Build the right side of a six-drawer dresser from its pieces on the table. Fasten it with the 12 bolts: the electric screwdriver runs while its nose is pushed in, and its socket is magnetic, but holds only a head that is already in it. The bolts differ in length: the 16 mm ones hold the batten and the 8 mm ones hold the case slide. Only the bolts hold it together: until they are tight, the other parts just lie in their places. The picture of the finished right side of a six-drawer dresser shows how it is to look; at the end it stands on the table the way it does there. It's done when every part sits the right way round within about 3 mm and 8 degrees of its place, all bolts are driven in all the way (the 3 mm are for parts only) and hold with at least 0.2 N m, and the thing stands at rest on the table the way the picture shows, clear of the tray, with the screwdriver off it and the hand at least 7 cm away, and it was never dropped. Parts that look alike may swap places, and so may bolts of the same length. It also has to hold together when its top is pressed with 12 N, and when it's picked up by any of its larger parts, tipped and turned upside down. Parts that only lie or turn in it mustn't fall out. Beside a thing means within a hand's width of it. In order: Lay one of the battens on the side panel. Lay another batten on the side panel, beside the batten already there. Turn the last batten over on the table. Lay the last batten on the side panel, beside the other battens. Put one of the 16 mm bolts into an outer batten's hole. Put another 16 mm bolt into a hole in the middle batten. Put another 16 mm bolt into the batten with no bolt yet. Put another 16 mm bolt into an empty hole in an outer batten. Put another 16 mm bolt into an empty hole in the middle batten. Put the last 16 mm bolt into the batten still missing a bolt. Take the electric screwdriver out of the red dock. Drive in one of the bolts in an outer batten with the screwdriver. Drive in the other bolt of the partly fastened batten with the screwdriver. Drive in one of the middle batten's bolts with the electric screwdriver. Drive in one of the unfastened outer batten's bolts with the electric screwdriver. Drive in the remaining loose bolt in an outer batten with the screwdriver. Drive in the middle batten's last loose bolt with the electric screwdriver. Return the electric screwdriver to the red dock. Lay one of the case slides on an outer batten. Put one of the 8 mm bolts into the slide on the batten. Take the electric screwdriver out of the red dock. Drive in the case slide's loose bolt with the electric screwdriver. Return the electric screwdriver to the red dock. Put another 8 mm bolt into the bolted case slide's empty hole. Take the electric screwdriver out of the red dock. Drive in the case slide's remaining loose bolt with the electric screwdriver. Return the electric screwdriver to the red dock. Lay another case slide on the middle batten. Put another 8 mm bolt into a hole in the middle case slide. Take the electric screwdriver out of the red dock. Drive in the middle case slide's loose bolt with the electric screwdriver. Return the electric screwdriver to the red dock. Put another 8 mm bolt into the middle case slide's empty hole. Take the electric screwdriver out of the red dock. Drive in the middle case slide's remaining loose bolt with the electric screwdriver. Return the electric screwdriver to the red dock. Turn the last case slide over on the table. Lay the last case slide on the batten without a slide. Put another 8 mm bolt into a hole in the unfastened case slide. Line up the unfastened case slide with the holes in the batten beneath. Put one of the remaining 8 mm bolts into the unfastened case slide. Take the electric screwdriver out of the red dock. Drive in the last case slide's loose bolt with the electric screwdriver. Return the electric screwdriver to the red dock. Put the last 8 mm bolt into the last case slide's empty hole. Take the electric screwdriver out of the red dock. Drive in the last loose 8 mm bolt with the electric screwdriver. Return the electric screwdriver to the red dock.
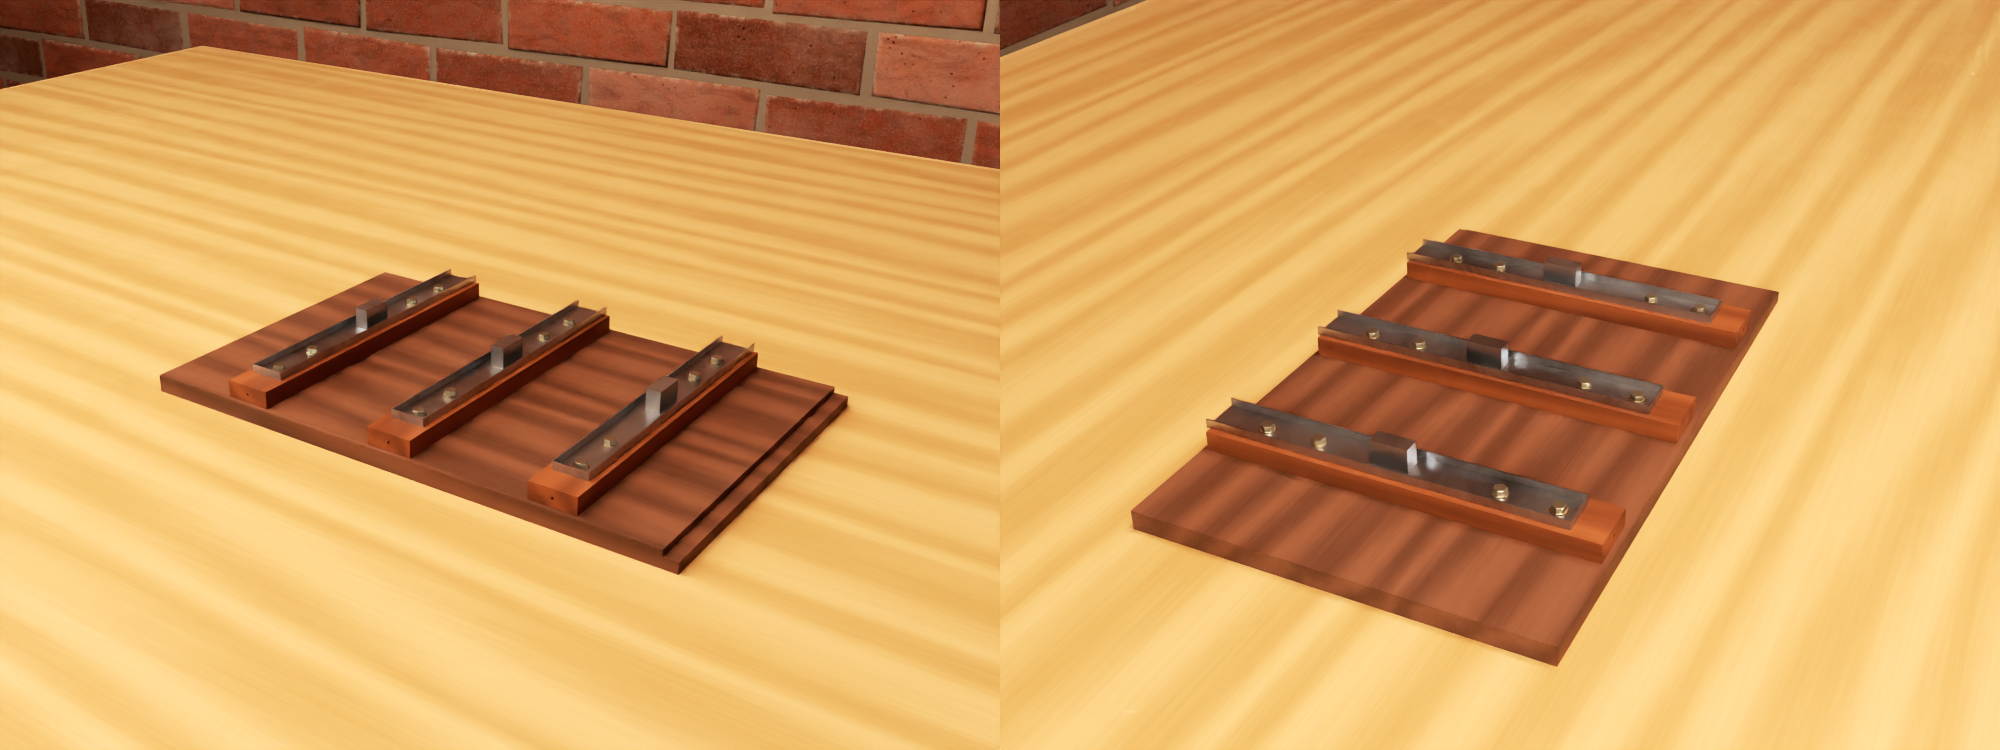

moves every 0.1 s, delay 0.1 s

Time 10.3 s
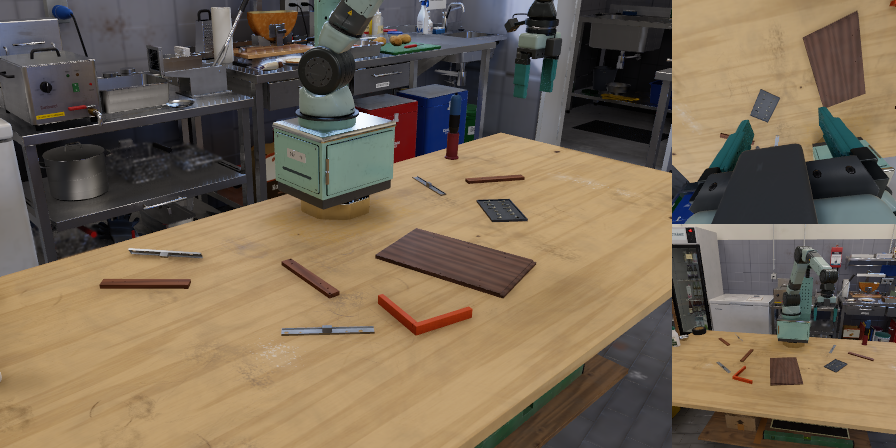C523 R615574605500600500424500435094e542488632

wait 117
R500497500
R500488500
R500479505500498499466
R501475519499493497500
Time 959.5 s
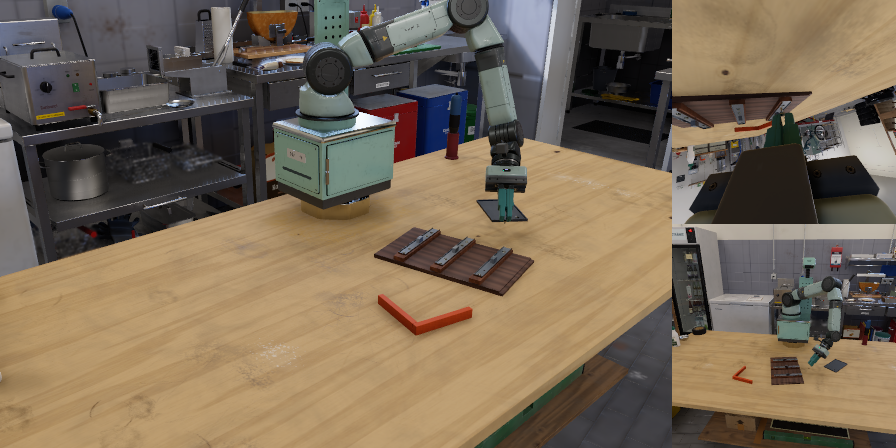C523 R603644588484558420597497478005e585537658

R485498456476508508500
R486502461479508508500
R487505468483507507500
R491510478488504506500
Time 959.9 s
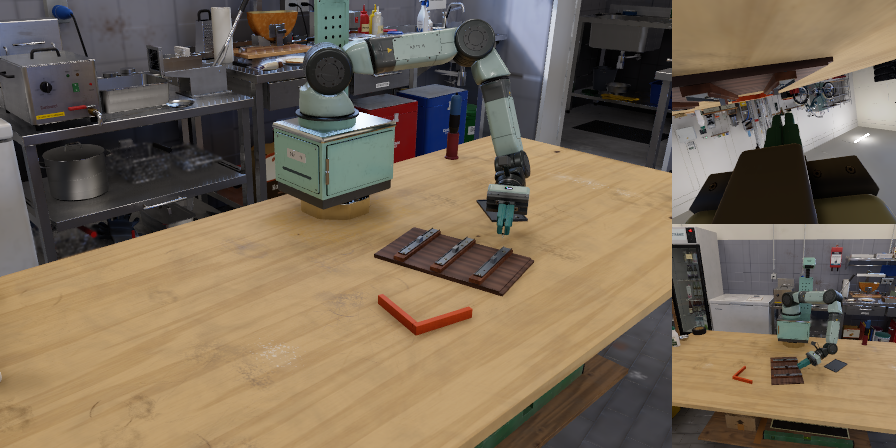C523 R597645571469529410594499467005e589557655

R494513486493502504500
R497513493497501501500
R499511497
hold
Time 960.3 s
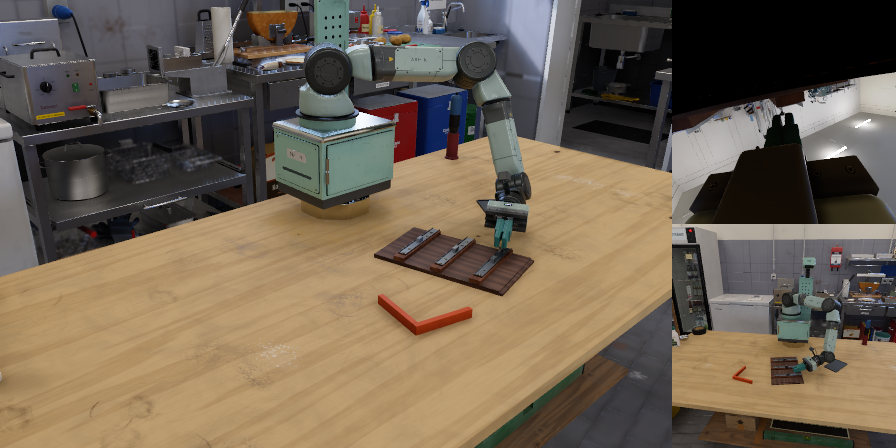C523 R595650567466521409594499465005e590567652

hold
hold
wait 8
R500501500
hold
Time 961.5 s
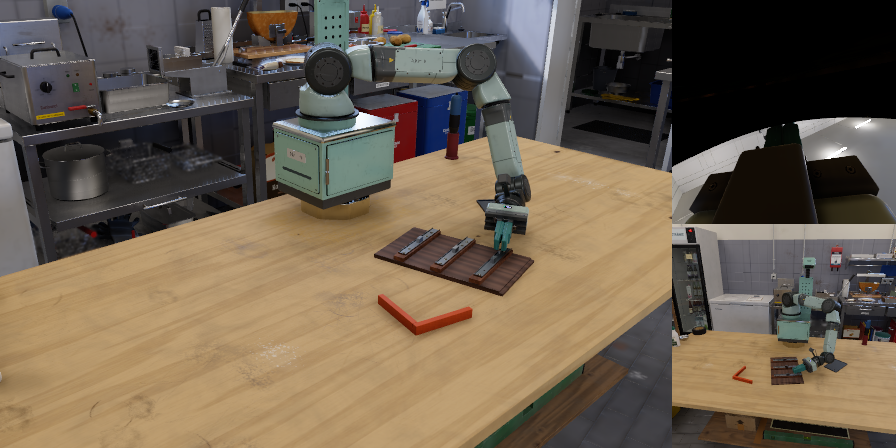C523 R595650567466522409594499465005e590567652

R500500500
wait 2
R500501500
R501502499
R501503499501500500500
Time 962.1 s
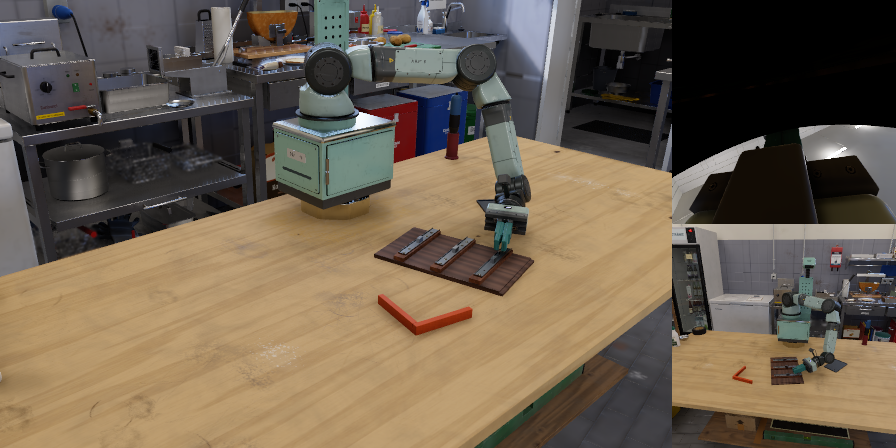C523 R595651567466522409594499465005e590567652

hold
R500501500
R500501500
hold
R500501500
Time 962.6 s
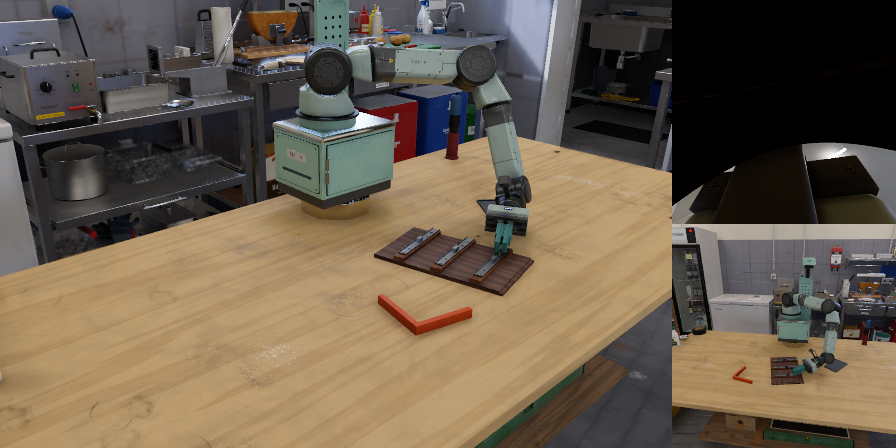C523 R595651567466523409594500465005e590567652

hold
R500501500
R500501500
R500501500
R500501500
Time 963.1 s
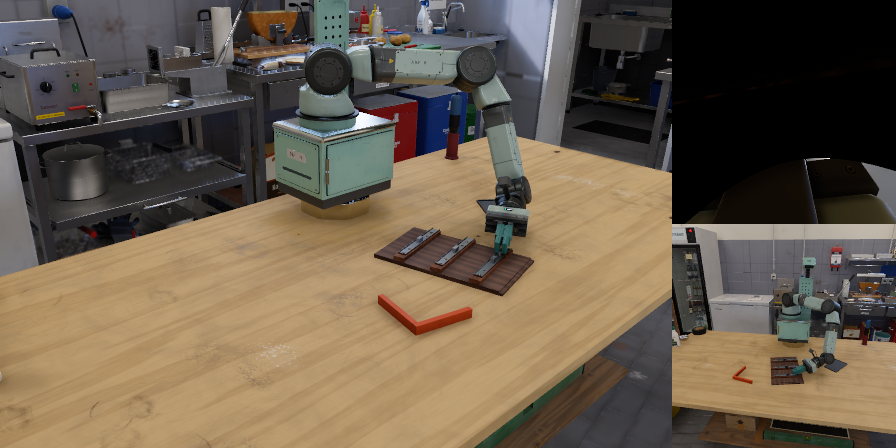C523 R595652567466523409594500465005e590568652

R500501500
R500501500
R500501500
R500501500
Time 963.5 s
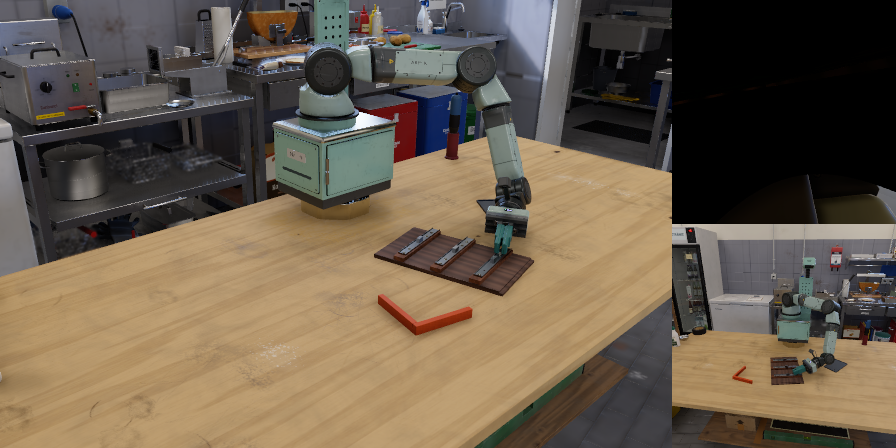C523 R595652567466523409594500465005e590568652

R500501500
R500501500
hold
hold
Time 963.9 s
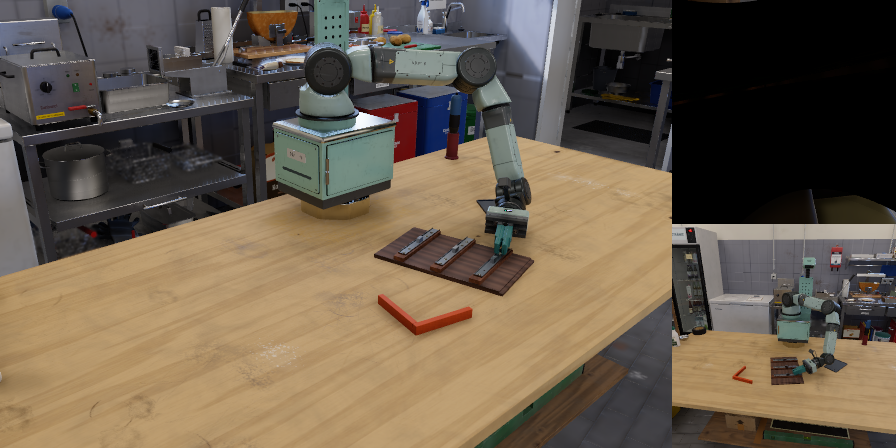C523 R595652567466522409594500465005e590569652

hold
hold
hold
hold
